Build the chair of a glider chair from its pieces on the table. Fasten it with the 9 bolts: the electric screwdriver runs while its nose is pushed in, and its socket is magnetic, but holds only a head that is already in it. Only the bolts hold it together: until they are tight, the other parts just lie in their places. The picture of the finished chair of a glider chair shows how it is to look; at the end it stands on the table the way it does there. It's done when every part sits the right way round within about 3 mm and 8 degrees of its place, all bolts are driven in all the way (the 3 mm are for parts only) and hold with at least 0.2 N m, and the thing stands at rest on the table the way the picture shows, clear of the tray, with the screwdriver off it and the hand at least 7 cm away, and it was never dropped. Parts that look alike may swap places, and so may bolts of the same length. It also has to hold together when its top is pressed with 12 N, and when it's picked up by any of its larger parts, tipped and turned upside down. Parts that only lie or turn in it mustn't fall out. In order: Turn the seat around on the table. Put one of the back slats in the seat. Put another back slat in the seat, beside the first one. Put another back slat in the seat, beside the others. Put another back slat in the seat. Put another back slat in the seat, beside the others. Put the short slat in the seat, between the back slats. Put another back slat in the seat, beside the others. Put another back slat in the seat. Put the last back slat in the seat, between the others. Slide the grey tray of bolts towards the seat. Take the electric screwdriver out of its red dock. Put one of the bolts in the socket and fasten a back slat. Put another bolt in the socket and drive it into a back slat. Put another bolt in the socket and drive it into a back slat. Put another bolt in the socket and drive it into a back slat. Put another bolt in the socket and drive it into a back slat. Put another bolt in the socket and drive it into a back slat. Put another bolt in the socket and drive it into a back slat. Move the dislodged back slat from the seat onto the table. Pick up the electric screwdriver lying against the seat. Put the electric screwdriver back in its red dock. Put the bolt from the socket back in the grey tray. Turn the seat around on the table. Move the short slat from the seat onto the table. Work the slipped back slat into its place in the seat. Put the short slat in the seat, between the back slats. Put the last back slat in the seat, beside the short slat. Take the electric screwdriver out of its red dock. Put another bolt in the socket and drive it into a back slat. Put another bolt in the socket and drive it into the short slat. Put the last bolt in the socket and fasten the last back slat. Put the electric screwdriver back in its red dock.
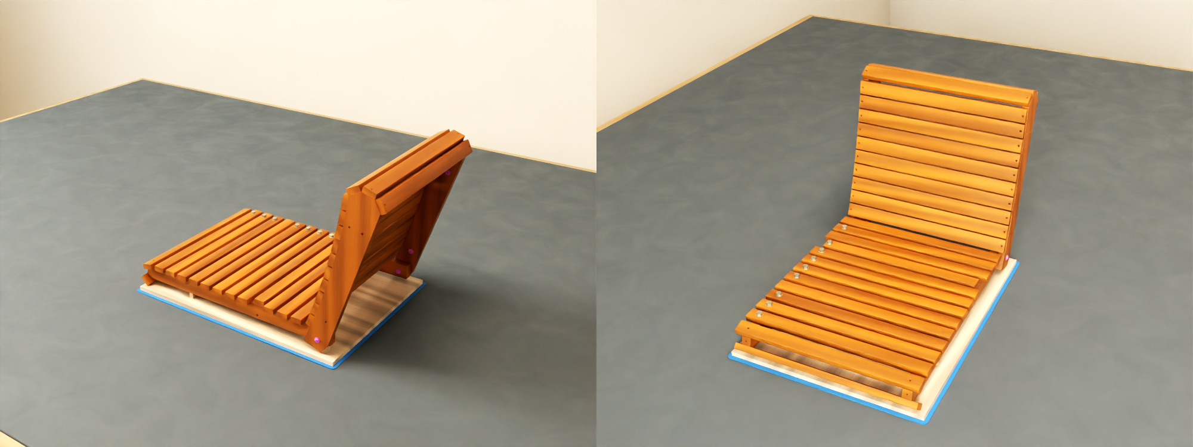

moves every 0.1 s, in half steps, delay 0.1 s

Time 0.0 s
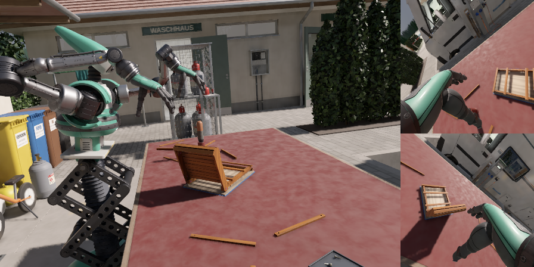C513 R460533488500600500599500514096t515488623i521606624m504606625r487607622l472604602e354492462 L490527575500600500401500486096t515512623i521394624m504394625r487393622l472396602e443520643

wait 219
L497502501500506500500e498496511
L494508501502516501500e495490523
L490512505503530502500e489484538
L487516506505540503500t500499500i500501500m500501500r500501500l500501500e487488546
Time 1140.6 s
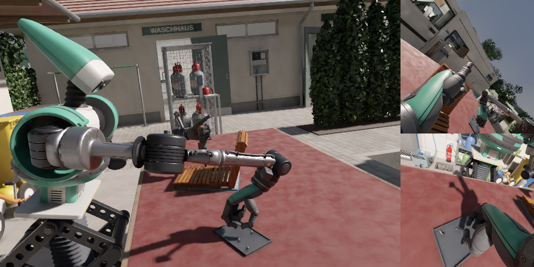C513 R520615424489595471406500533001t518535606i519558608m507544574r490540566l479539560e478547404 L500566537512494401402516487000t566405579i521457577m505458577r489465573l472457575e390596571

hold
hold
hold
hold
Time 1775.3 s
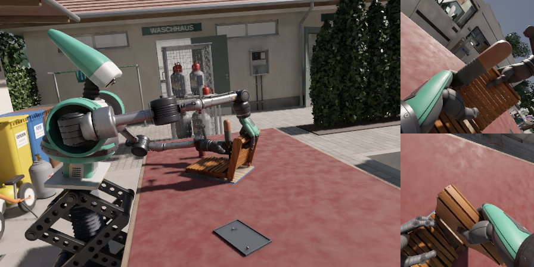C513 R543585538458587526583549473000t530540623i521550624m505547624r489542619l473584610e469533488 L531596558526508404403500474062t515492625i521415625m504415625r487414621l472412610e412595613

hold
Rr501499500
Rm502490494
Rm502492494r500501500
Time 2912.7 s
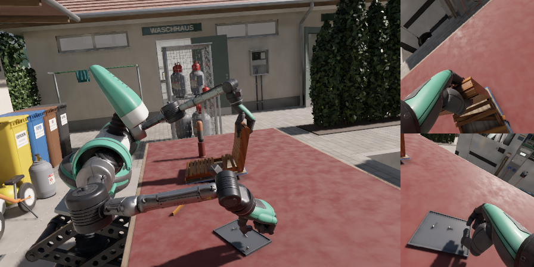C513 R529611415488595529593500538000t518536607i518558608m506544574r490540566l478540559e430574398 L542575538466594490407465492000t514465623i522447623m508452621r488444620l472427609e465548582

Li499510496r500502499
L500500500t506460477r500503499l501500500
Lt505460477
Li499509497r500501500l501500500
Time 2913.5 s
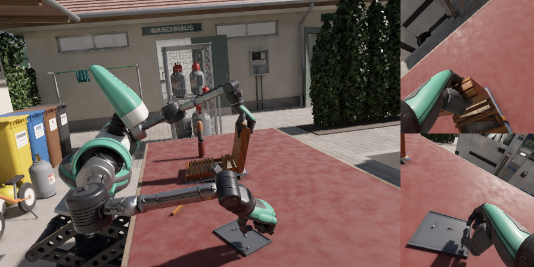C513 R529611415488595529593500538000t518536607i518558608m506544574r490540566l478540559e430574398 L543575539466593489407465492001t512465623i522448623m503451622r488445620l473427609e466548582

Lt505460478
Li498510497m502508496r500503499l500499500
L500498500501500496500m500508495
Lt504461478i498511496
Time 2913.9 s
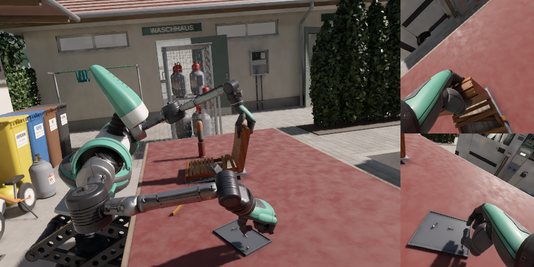C513 R529611415488595529593500538000t518536607i518558608m506544574r490540566l478540559e430574398 L542575539466593489407465492001t512465623i522447623m505451622r488445620l474426609e466548582

L500498500i498514494
Li498513494m502508495r500502499l499502500
Lt504461478i499511495
Li499510496
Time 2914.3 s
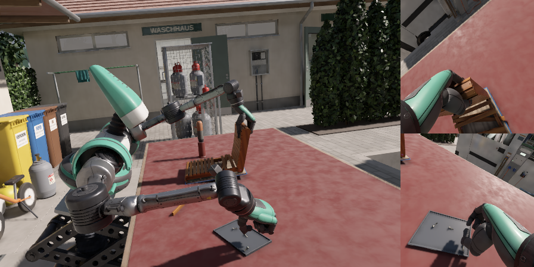C513 R529611415488595529593500538000t518536607i518558608m506544574r490540566l478540559e430574398 L542575539466593489407465492001t511465623i521448623m502451622r488445620l473426609e466548582

Ll500502500
Li499508498m502509495
Lt504461479i499510497l501502500
Lt504461479l501502500
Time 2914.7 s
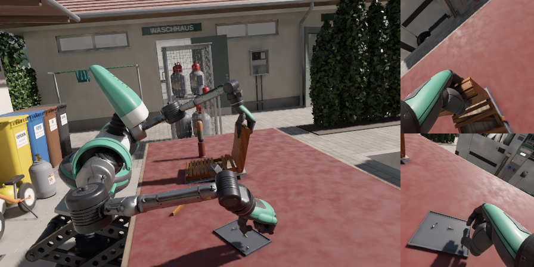C513 R529611415488595529593500538000t518536607i518558608m506544574r490540566l478540559e430574398 L542576539466593489407465492001t510465623i521447623m502451622r487446620l472428609e466548582

Li499513495
Lt503461479i500514494r501501500
hold
Li499512495m503510494
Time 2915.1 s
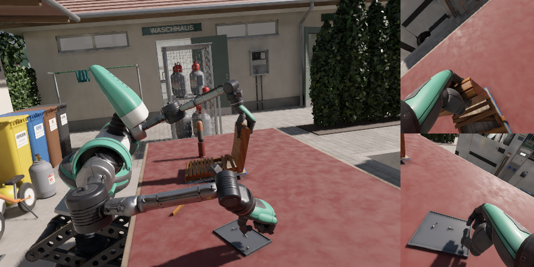C513 R529611415488595529593500538000t518536607i518558608m506544574r490540566l478540559e430574398 L542575539465593489407465492001t510465623i521447623m502451622r487446620l473428609e466548582

Li499509497
Ll500501500
Lt503461479i500510496
hold
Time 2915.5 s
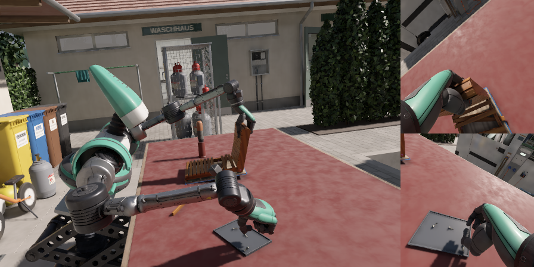C513 R529611415488595529593500538000t518536607i518558608m506544574r490540566l478540559e430574398 L542576539465593489407464491001t510465623i522448623m504451622r488445620l473428609e466548582

Lt502461479
Li498508498
hold
Li499509497
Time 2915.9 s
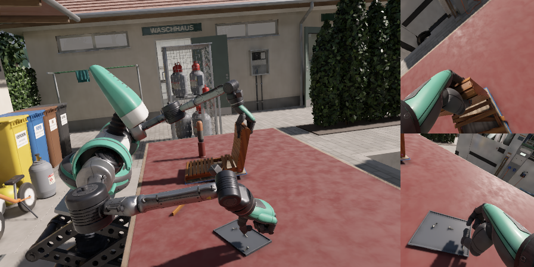C513 R529611415488595529593500538000t518536607i518558608m506544574r490540566l478540559e430574398 L542576539465593489407464491000t510465623i522448623m504451622r488445620l473428609e466548582

L503496502t502462479i499514494
L509494504498500499500
L512494503499500502500i499512495m502510493
L511498502499500502500l500502500
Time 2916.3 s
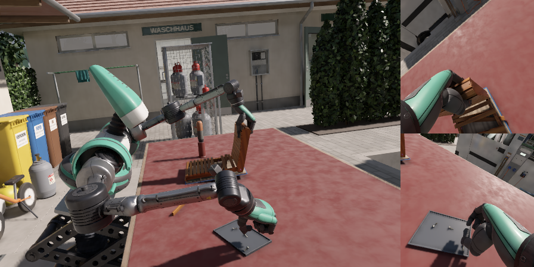C513 R529610415488595529593500538000t518536607i518558608m506544574r490540566l478540559e430574398 L543575539465593488407464491000t509465623i520448623m504451622r488445620l473429609e466548581

L507502500i500510496m502511493
L503502502i499508497m503512493
Li499508497r500502499
hold
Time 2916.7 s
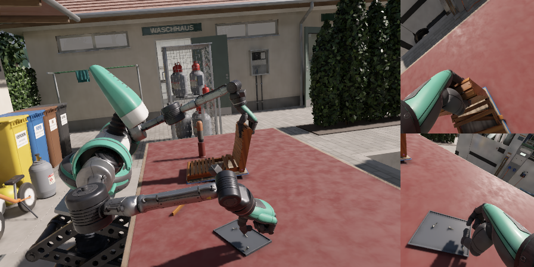C513 R529611415488595529593500538000t518536607i518558608m506544574r490540566l478540559e430574398 L544576539463592488408462491000t508465622i521449622m504451622r488446620l473430609e466549576

Li500510496
Lr500501500
hold
L502496501499502497500i499508498
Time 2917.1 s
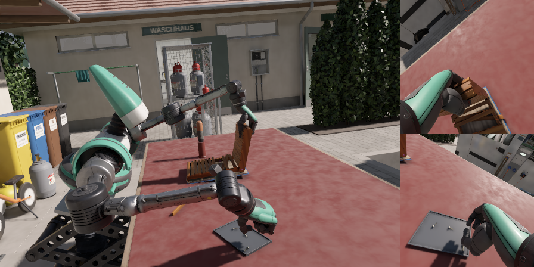C513 R529611415488595529593500538000t518536607i518558608m506544574r490540566l478540559e430574398 L544576539463592488408462491000t508464622i521449622m504451622r488446619l473430609e466549576

hold
Li499509497
Li499513495
Li499513494m501512492
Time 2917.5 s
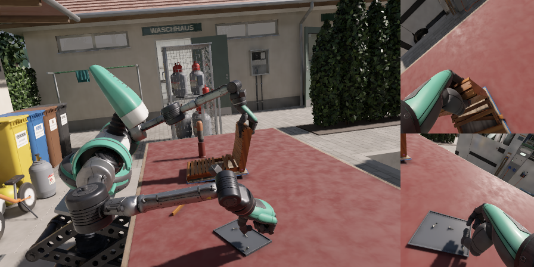C513 R529611415488595529593500538000t518536607i518558608m506544574r490540566l478540559e430574398 L544576539462592488408461492001t508464622i521447624m504451622r488446620l473430609e466549576

Li499512495
Li499510496
Lm500511493l500501500
hold
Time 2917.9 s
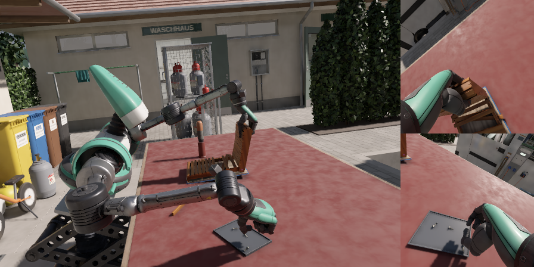C513 R529611415488595529593500538000t518536607i518558608m506544574r490540566l478540559e430574398 L544576539462592488408461492000t508464622i521449622m506451621r488446620l473430609e466549576

hold
L500498500
hold
hold
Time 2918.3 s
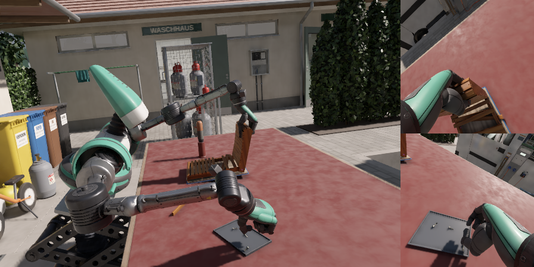C513 R529611415488595529593500538000t518536607i518558608m506544574r490540566l478540559e430574398 L544576539463592487408461492000t507465622i521449623m504451621r488446620l472430609e466549576

Lt505463480
Lm501512493l501501500
hold
hold
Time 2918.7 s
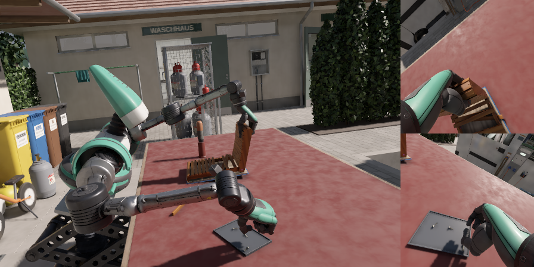C513 R529611415488595529593500538000t518536607i518558608m506544574r490540566l478540559e430574398 L544576539462592487408461492000t507465622i521449623m504451621r488446620l472430609e466549576

Ll500501500
hold
hold
hold
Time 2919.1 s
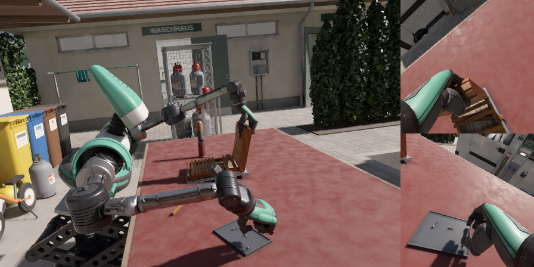C513 R529611415488595529593500538000t518536607i518558608m506544574r490540566l478540559e430574398 L544576539463592487408461492000t507465622i521449623m504451621r488446620l473430609e466549576

Lt506462480m501512492
hold
hold
hold
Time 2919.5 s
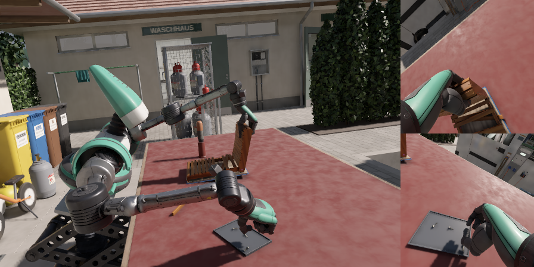C513 R529611415488595529593500538000t518536607i518558608m506544574r490540566l478540559e430574398 L544576539462592487408461492000t508465622i521449623m505451621r488446620l473430609e466549576

L504492501499500497500
L508486503498498499500
L509486504497498501500
L507496504498500503500t505463480e492502435
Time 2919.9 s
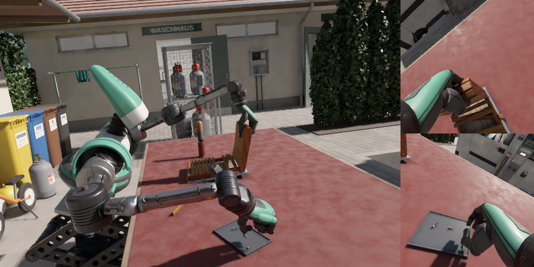C513 R529611415488595529593500538000t518536607i518558608m506544574r490540566l478540559e430574398 L545575540462592487408461491000t508464622i521449623m505451621r488446620l473430609e466549573

L503504502e494506451
hold
hold
hold
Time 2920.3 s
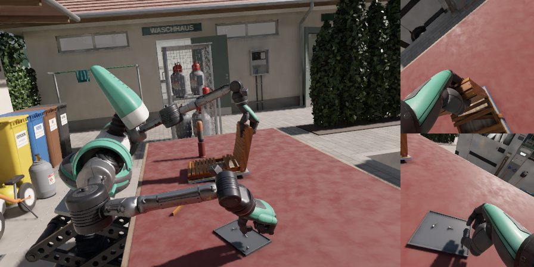C513 R529611415488595529593500538000t518536607i518558608m506544574r490540566l478540559e430574398 L545576540460591486409459492000t508464622i521449622m505451621r488446620l473430609e464549563

hold
Lm500513492
hold
hold
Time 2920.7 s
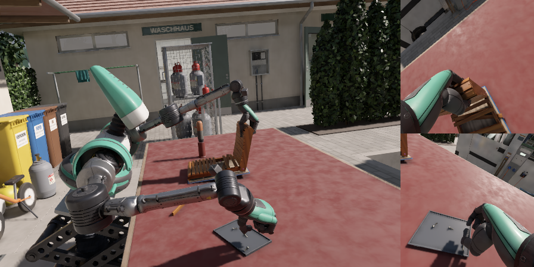C513 R529611415488595529593500538000t518536607i518558608m506544574r490540566l478540559e430574398 L545576540461591486409459492000t508464622i521449622m505451621r488446620l473430609e464549563

hold
hold
Lt506463481
hold
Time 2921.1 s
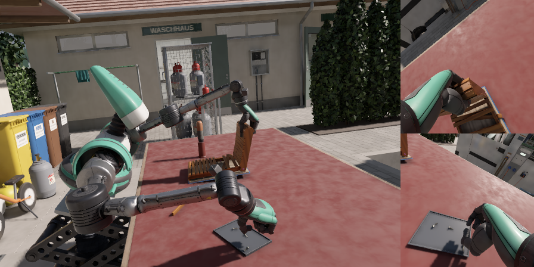C513 R529611415488595529593500538000t518536607i518558608m506544574r490540566l478540559e430574398 L546576540461591485409459491000t507464622i521449622m504450621r488446620l473430609e464549563

hold
Lt507463480
hold
hold
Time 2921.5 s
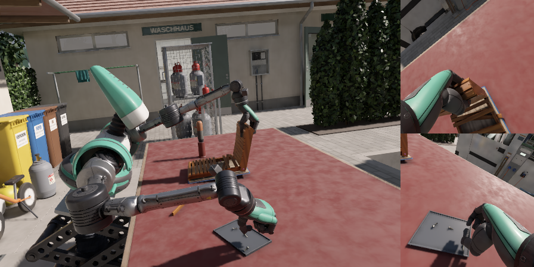C513 R529611415488595529593500538000t518536607i518558608m506544574r490540566l478540559e430574398 L546576540461591485409459491000t508464622i521449622m504450621r488446620l473430609e464549563

hold
hold
hold
hold
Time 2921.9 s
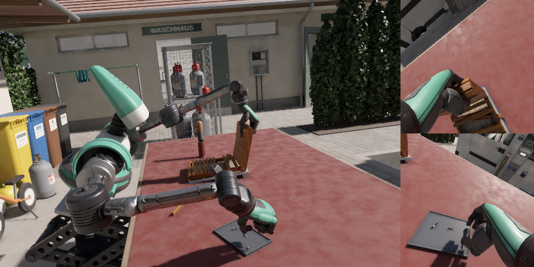C513 R529611415488595529593500538000t518536607i518558608m506544574r490540566l478540559e430574398 L546576540461591485409459491000t508464622i521449622m504450621r488446620l473430609e464549563

hold
hold
Lm501514491
hold
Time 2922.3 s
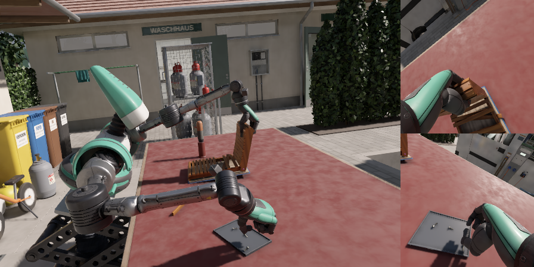C513 R529611415488595529593500538000t518536607i518558608m506544574r490540566l478540559e430574398 L546576540461591485409459491000t508464622i521449622m504450621r488446620l473430609e464549563

hold
hold
hold
hold
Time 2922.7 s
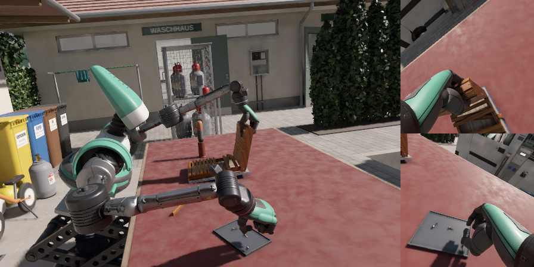C513 R529611415488595529593500538000t518536607i518558608m506544574r490540566l478540559e430574398 L546576540461591485409459492000t508464622i521449622m504450621r488446620l473430609e464549563

hold
Lt508463481
Ll500501500
hold
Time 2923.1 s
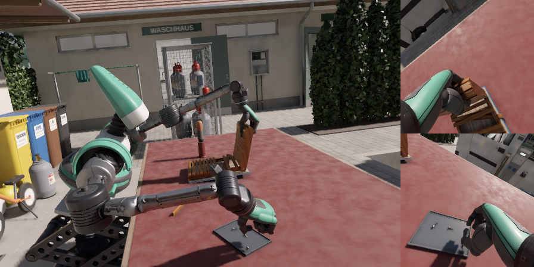C513 R529611415488595529593500538000t518536607i518558608m506544574r490540566l478540559e430574398 L546576540461591485409459492000t508464622i521449622m504450621r488446620l473430609e464549563

hold
hold
hold
hold
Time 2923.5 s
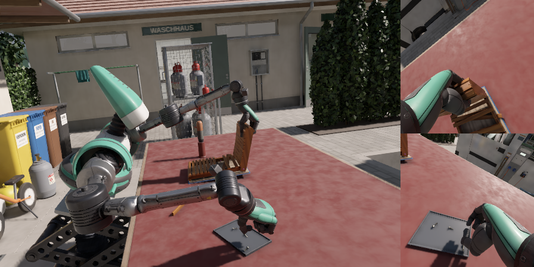C513 R529611415488595529593500538000t518536607i518558608m506544574r490540566l478540559e430574398 L546576540461591485409459492000t508464622i521449622m504450621r488447620l472431609e464549563

hold
hold
hold
hold
